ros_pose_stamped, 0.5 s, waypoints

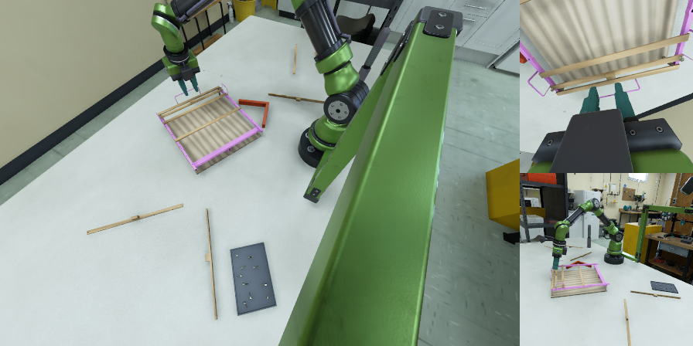R 523 62 109, 18 -10 -98, 46 89 0, 30. Camera 12 444 528, 23 -41 -88, -87 -49 0
pose: {position: {x: 0.5232, y: 0.0622, z: 0.1089}, orientation: {x: 0.237, y: 0.966, z: -0.026, w: 0.098}}
gripper: {position: 0.0298}

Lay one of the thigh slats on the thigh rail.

pose: {position: {x: 0.5315, y: -0.0234, z: 0.1220}, orientation: {x: 0.503, y: 0.862, z: -0.034, w: 0.054}}
gripper: {position: 0.0238}
